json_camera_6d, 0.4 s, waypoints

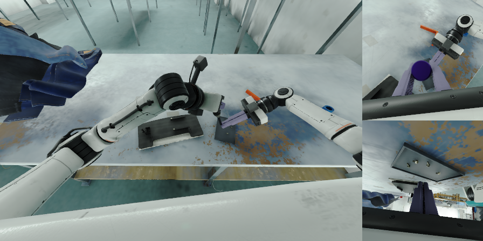R 205 21 585, -81 46 36, 19 79 -58, 1. L 134 -61 462, 60 -1 80, 77 28 -57, 37. Base. Head -6 54. Camera 528, 0 -59 -81
{"right": {"position": [0.205, 0.021, 0.585], "rotation": [0.549, 0.401, 0.733, 0.191, 0.794, -0.577], "gripper": 0.001}, "left": {"position": [0.134, -0.061, 0.462], "rotation": [0.218, -0.961, -0.169, 0.772, 0.276, -0.572], "gripper": 0.037}, "base": [0.000, 0.000, 0.000], "head": [-0.105, 0.942]}

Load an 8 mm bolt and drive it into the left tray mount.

{"right": {"position": [0.204, 0.021, 0.585], "rotation": [0.549, 0.401, 0.733, 0.192, 0.794, -0.577], "gripper": 0.017}, "left": {"position": [0.135, -0.062, 0.463], "rotation": [0.212, -0.961, -0.175, 0.772, 0.275, -0.573], "gripper": 0.001}, "base": [0.000, 0.000, 0.000], "head": [-0.105, 0.942]}
